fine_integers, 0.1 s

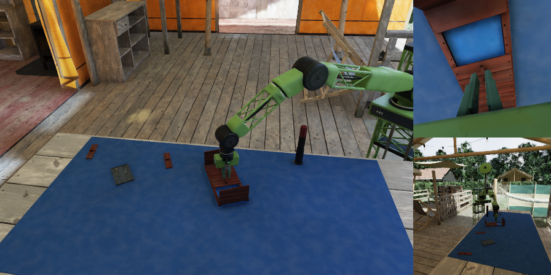R 1079 -304 50, 1 0 -100, 92 -40 1, 14. Base. Camera 1841 624 1097, -48 -68 -56, -80 59 -3
107919,-30390,4964,26204,17251,160,1381,0,0,0

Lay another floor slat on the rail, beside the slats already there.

108059,-30354,9064,26222,17263,132,2181,-4,3,0
